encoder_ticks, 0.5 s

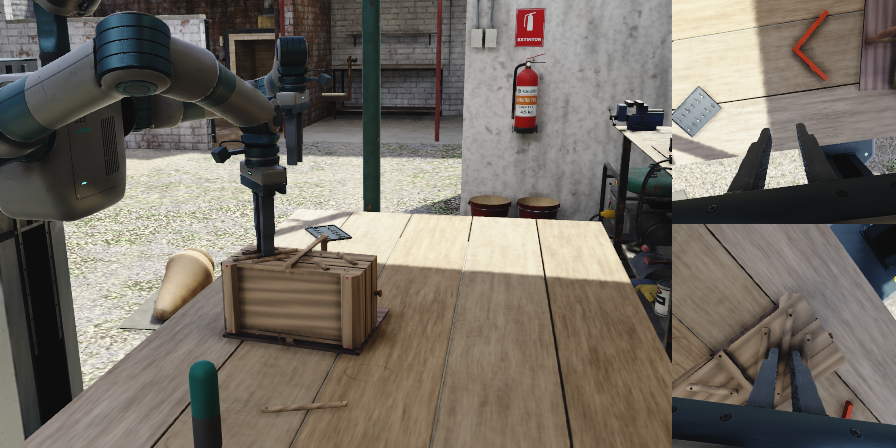R joints 112 24 -115 114 -77 68 43, 524 -75 932, 0 1 -100, -64 77 1, 17. L joints 86 60 -62 124 -77 111 -114, 468 325 1037, -1 0 -100, 0 -100 0, 36. Torso joints 656. Base. Camera 962 -1292 1329, -23 94 -26, 97 23 -2
3323,2323,739,3344,1174,2819,2540,17,3027,2731,1339,3463,1169,3307,755,36,656,0,0,2048

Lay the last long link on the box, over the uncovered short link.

3350,2325,760,3338,1207,2849,2528,36,3027,2731,1339,3463,1168,3307,755,36,656,0,0,2048
